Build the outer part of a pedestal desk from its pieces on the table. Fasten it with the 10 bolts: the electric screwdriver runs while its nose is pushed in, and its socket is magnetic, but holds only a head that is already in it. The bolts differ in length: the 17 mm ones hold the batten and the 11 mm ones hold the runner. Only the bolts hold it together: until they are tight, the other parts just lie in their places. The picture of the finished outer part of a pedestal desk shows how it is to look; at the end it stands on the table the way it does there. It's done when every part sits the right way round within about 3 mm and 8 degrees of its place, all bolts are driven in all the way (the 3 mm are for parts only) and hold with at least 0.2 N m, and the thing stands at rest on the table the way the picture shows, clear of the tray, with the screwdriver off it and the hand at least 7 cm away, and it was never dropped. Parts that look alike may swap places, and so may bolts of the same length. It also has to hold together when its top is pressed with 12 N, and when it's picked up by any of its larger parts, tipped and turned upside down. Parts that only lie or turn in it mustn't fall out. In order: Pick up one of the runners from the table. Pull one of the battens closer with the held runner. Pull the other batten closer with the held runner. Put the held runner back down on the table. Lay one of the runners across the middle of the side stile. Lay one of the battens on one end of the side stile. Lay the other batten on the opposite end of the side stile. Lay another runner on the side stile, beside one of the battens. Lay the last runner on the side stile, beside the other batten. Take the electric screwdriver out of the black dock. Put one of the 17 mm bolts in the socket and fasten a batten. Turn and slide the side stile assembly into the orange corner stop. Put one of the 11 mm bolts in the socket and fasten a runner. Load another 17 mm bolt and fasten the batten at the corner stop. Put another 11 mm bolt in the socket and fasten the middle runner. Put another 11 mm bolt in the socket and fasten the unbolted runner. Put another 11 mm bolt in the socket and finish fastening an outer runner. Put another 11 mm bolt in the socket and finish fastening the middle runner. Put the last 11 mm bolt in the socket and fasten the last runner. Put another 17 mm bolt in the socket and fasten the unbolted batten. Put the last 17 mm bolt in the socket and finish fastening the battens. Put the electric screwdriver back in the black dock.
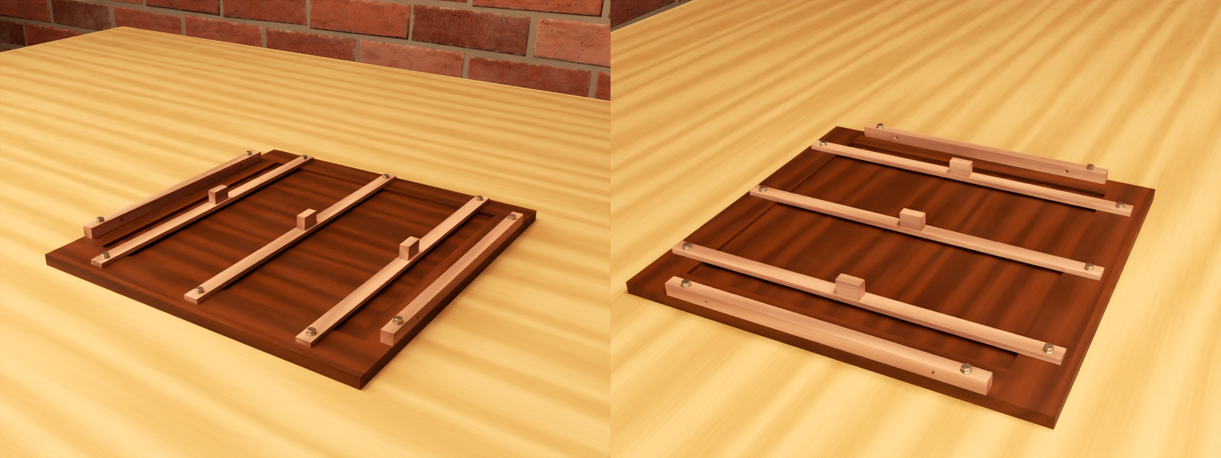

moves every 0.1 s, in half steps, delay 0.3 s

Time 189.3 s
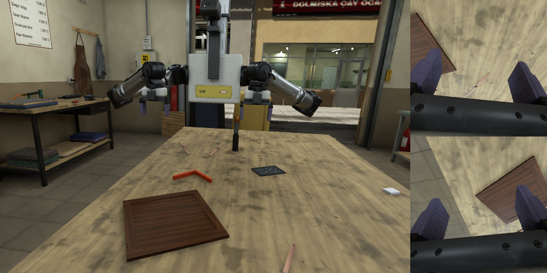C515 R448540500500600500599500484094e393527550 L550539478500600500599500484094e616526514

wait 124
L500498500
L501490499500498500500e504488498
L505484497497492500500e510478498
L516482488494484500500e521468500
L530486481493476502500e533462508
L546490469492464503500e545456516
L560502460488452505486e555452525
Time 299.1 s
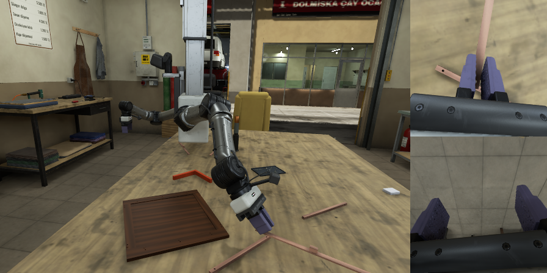C515 R362599665500600500501500400094e402586728 L545597386558573464447500415012e510529476

hold
hold
hold
hold
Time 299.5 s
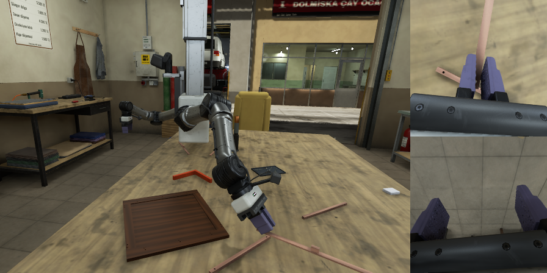C515 R362599665500600500501500400094e403586728 L545597386558573464447500415012e510529476

hold
hold
L502500507500496500500
L502502515500490500500
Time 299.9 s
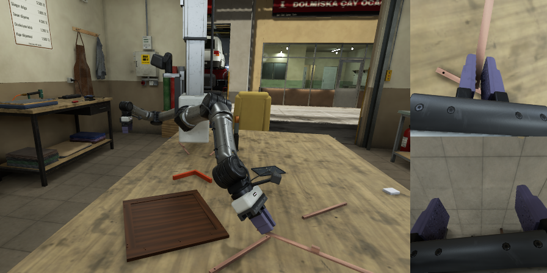C515 R362599665500600500501500400094e403586728 L545597386558573464447500415012e510529476

L505506531500480500500
L504510546500470500500
L505512563500460500500
L505514576500452500500
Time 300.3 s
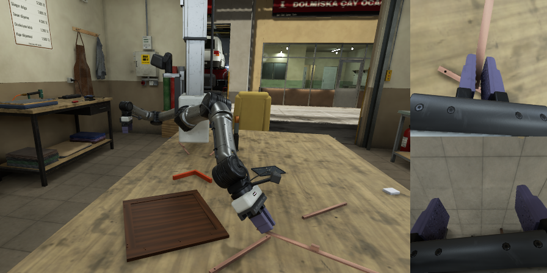C515 R362599665500600500501500400094e403586728 L545598388559573467451500413012e510527476

L504516583500446500500
L502516588500444500500
L501518589501444501500
L503518591503444500500e495488503
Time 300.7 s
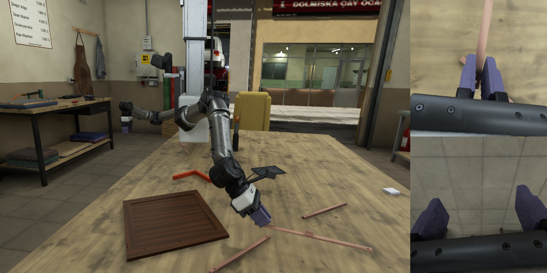C515 R362599665500600500501500400094e403586728 L546600402566573485479499402012e508523477

L502520585503446500500
L500522578501450501500
L501522562500458500500
L501520547500468500500
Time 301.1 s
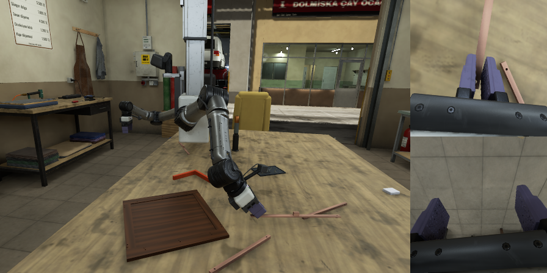C515 R362599665500600500501500400094e403586728 L547604420567573512518500402012e507520478

L499518528501480501500
L498514514501488501500
hold
hold
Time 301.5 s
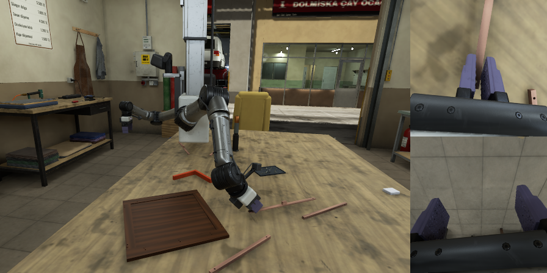C515 R362599665500600500501500400094e403586728 L547608432561573529543499410012e509520478

hold
hold
hold
hold
L500502500
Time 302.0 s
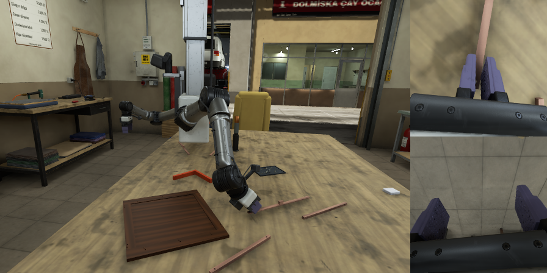C515 R362599665500600500501500400094e403586728 L547609433560573532546500411012e509521478

L500506500
L500508500
L500510500
L501510499
L500508500
L500506500
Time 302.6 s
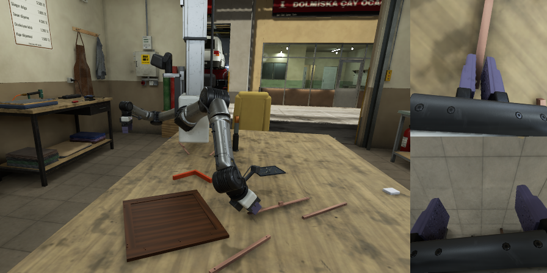C515 R362599665500600500501500400094e403586728 L547611433560573532546500411012e509522477

L500506500
L500508500
L500506500
L500506500
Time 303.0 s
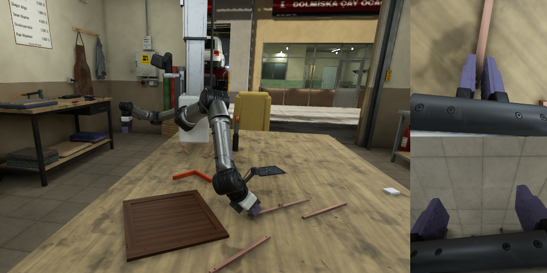C515 R362599665500600500501500400094e403586728 L547612432560573532546500411012e509523477

L500504500
L500506500
L500500500
hold
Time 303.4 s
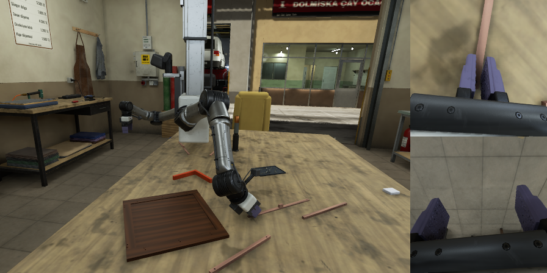C515 R362599665500600500501500400094e403586728 L547613433560573532546500411012e509524476

hold
hold
hold
hold
hold
L500500500500500500520
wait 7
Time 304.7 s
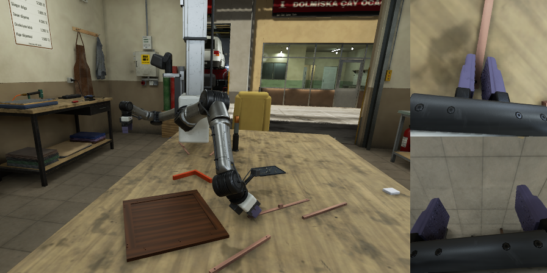C515 R362599665500600500501500400094e403586728 L547613433560573532546500411022e509524476

hold
hold
hold
hold
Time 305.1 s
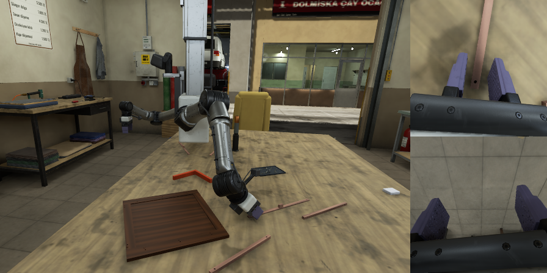C515 R362599665500600500501500400094e403586728 L547613433560573532546500411032e509524476

L500498500
L500496500
L501488499500500500503
L501476499
L500466500500500500509
L499462501
L500462503500500500503
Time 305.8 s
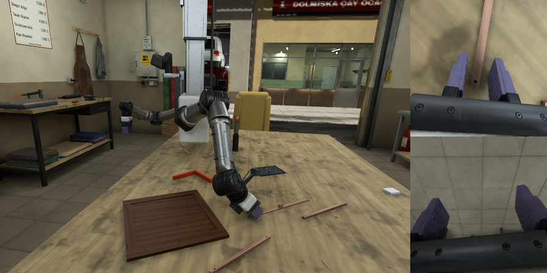C515 R362599665500600500501500400094e403586728 L547612432560573532546500411032e509523477

L499470501
L500480500
L500490500
hold
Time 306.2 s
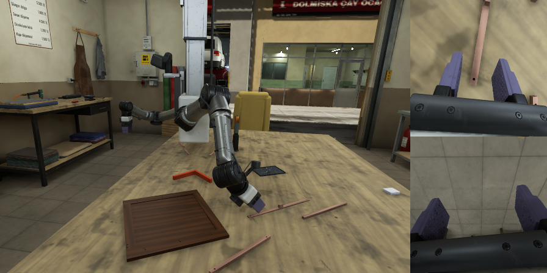C515 R362599665500600500501500400094e403586728 L547604433560573531546500411044e510517480

L500500500
hold
hold
hold
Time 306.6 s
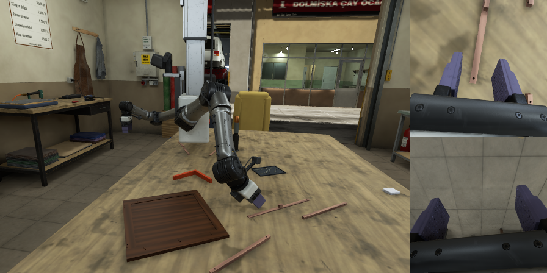C515 R362599665500600500501500400094e403586728 L547602433560573532546500411044e510517480

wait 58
L500498500
L501492499499498499500
L503482497496496499500
L507466493490490499500
L510452485483482498500
L514438475476472497500
L517428469471464496500
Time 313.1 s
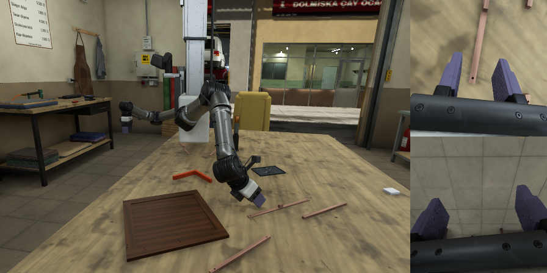C515 R362599665500600500501500400094e403586728 L547600432560574531548498412044e510515481

L522422460464456495500
L525424453459448495500
L528426450454440494500e499516492
L527432452454436494500
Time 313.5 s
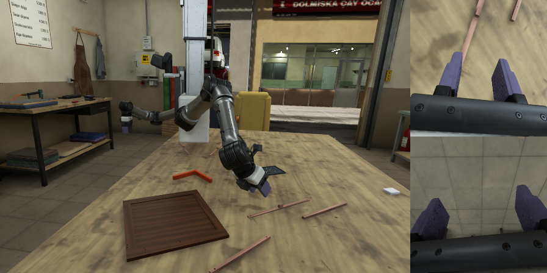C515 R362599665500600500501500400094e403586728 L550586427555578530565482426044e511512483

L520440456453432496500
L516450464454430497500e519542488
L514466472456426498500
L512480481459424498500
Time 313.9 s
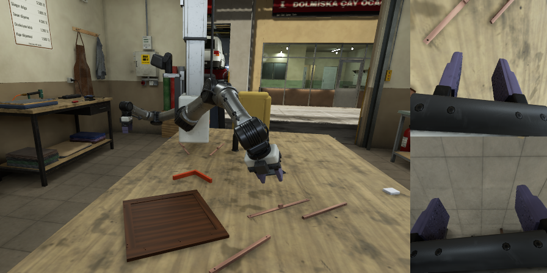C515 R362599665500600500501500400094e403586728 L555572417546585525588462470044e512517481

L506494490462422501500
L501508496463422502500e528508511
L496520507466420502500
L493532517469420505500
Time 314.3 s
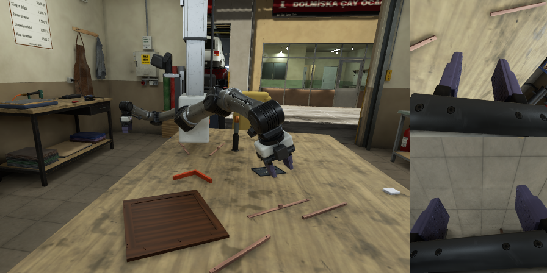C515 R362599665500600500501500400094e403586728 L558565412534592519587461531044e515525479

L486546525471420506500
L482556529474420509500e531458541
L478568534476422509500
L480576538481426510500
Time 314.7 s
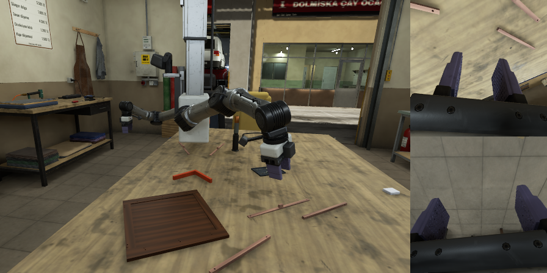C515 R362599665500600500501500400094e403586728 L557570413522597513555477580044e523519486

L478584542484432509500
L479586545486436509500
L477584544489442509500
L477578538491448510500e521504516
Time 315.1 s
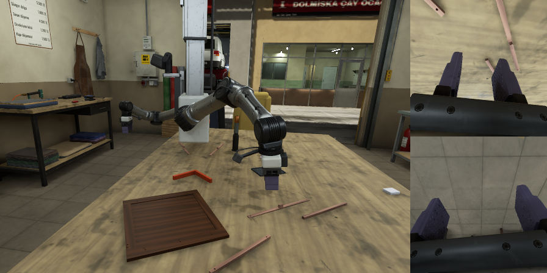C515 R362599665500600500501500400094e403586728 L553585420511599506506493600044e528513493

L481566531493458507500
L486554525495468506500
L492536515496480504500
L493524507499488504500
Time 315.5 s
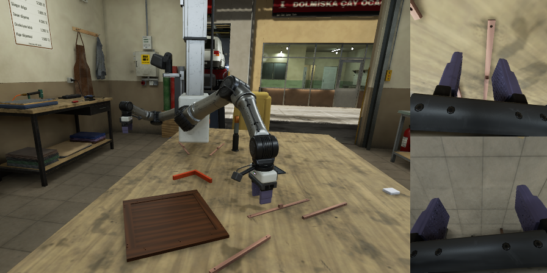C515 R362599665500600500501500400094e403586728 L548602429503600502466500594044e532513496

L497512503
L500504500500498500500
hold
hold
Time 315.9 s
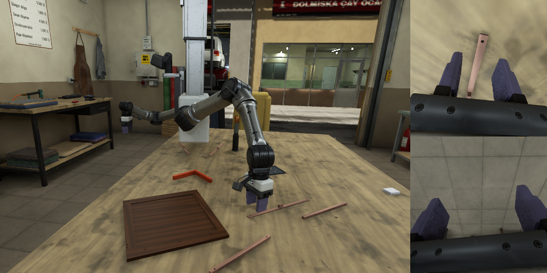C515 R362599665500600500501500400094e403586728 L546609432500600500454500589044e533515496

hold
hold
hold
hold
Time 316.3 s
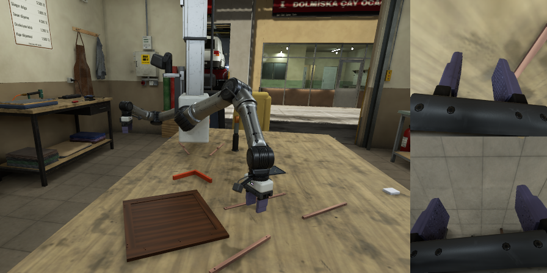C515 R362599665500600500501500400094e403586728 L547609432500600500453500588044e533514496

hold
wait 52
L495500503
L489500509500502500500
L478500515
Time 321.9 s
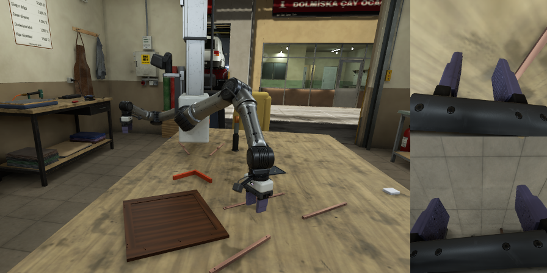C515 R362599665500600500501500400094e403586728 L547609432500600500453500588044e533514496

L466500526500502500500
L451500534500504500500
L439502542
L436502542500504500500
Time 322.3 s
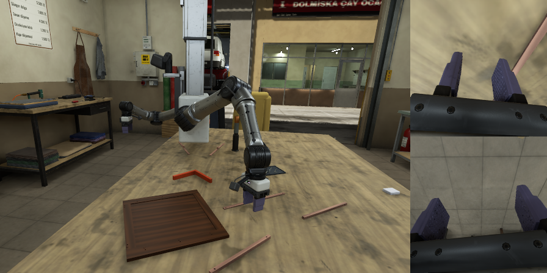C515 R362599665500600500501500400094e403586728 L542609435500600500454501589044e531511497

L446502537
L461502526501502501500
L474500517501502501500
L486498509
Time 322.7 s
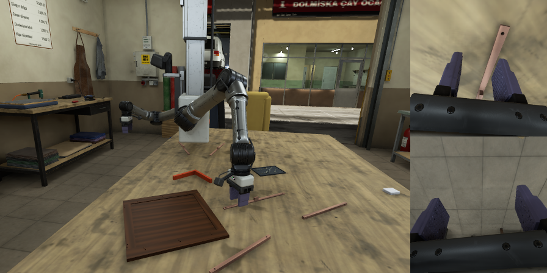C515 R362599665500600500501500400094e403586728 L530609443501600499457501590044e526503499

hold
hold
hold
hold
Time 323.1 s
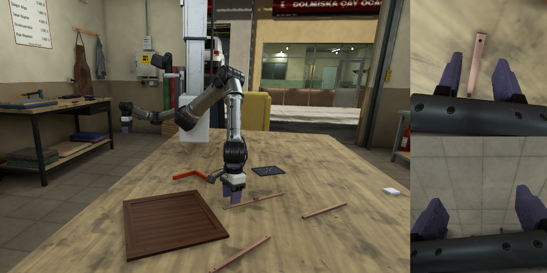C515 R362599665500600500501500400094e403586728 L527609446500600500458500591044e525501499

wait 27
L500500500500500500503
L500502500
L503506500500500500497
L504508501
L504508501
L504510501500500500497
L504512501500500500497
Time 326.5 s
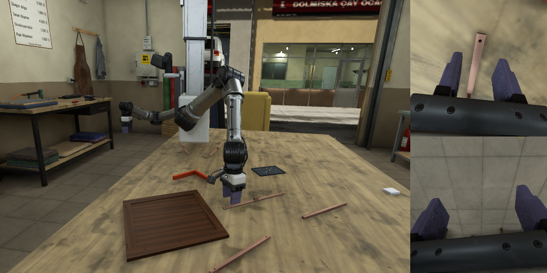C515 R362599665500600500501500400094e403586728 L527610446500600500458500591046e525502499

L504510501
L504510501500500500497
L504510501500500500497
L504510501500500500497
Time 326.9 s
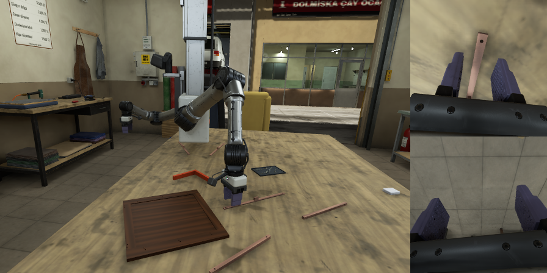C515 R362599665500600500501500400094e403586728 L528612446500600500458500591043e526504498

L504508501500498500497
L504510501
L504508501
L503506500500500500497
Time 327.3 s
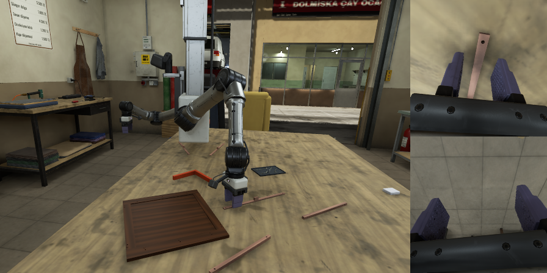C515 R362599665500600500501500400094e403586728 L529614446500600500458500591041e526505498

L500506500
L500508500500500500497
L500508500500500500497
L500506500500500500496
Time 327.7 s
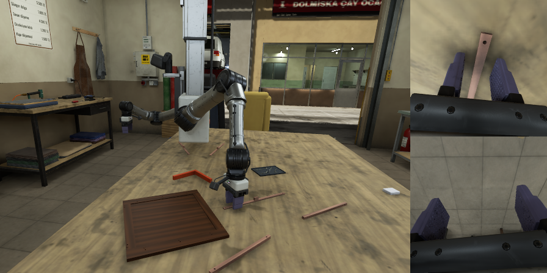C515 R362599665500600500501500400094e403586728 L530616446500600500457500590038e527506497

L500506500
L500500500
hold
hold
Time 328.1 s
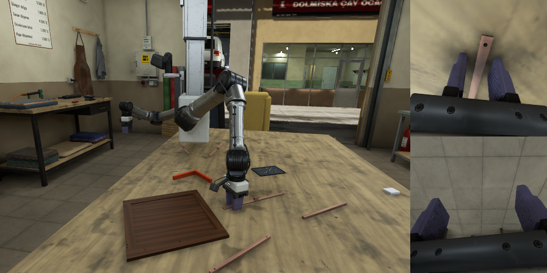C515 R362599665500600500501500400094e403586728 L530617446500600500457500590028e527507497

hold
hold
hold
hold
hold
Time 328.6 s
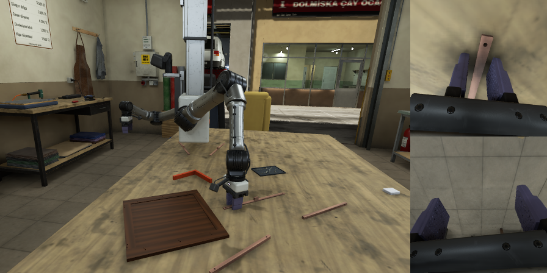C515 R362599665500600500501500400094e403586728 L530617446500600500457500590028e527507497

L500502500
L500502500500500500497
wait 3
L500502500500502500497
hold
L500502500500500500497
hold
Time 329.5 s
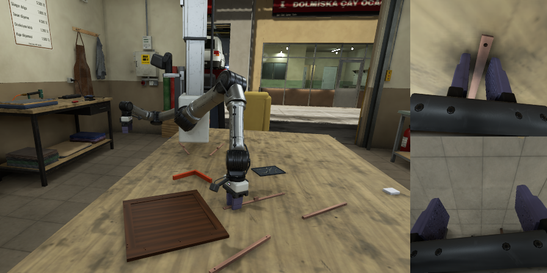C515 R362599665500600500501500400094e403586728 L530617446500600500457500590022e527507497

L500502500500500500497
hold
L500502500500500500497
hold
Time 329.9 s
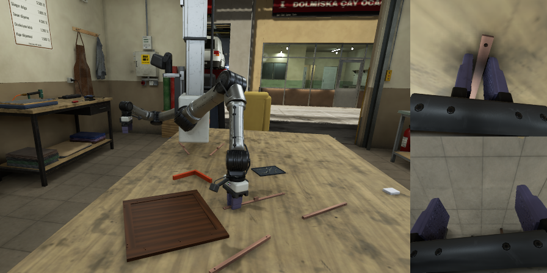C515 R362599665500600500501500400094e403586728 L530617446500600500457500590016e527507497

L500502500500500500497
hold
hold
hold
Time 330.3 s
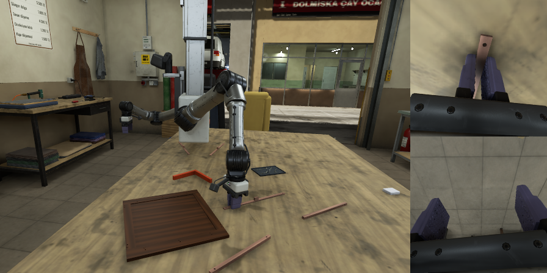C515 R362599665500600500501500400094e403586728 L530617446500600500457500590012e527507497

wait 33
L500498500500502500500
L500490500500504500500
L500478494500512500500
L503470487500524500500
L508466473500540500500
L512468457500554500500
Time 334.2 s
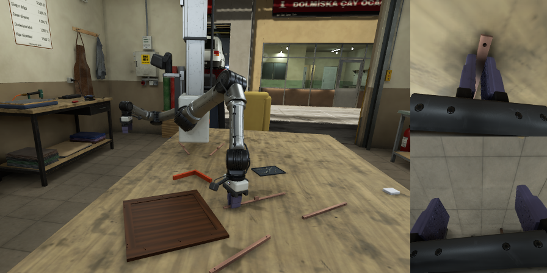C515 R362599665500600500501500400094e403586728 L529615446500600500461500592012e527506498

L514478443500570500500
L516488431500582500500
L514496427500588500500
L511498430500590500500
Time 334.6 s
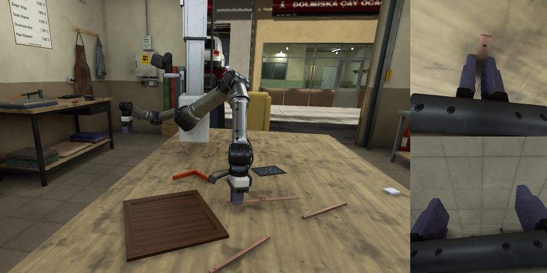C515 R362599665500600500501500400094e403586728 L531608438500600500497500600012e532509499

L507498432500592500500
L503498436500592500500e497558468
L499496438499592499500
L494496441497592500500
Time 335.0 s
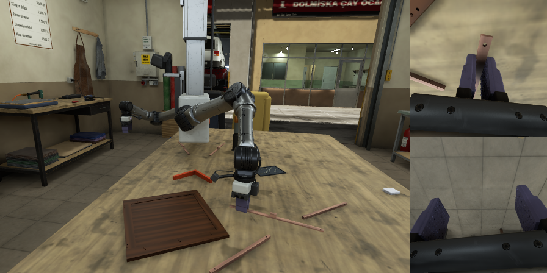C515 R362599665500600500501500400094e403586728 L534608423500600500557500582012e537523495

L490496445499592501500
L486498450500592500500
L480496453499592499500
L476496458499592499500e465530467
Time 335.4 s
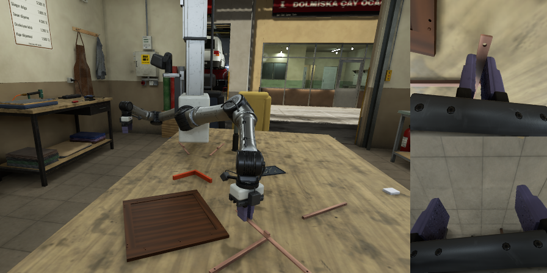C515 R362599665500600500501500400094e403586728 L533607411499600500595501530012e534535488

L474496461499592499500
L471498464500592500500
L467498468500592500500
L460498473500592500500
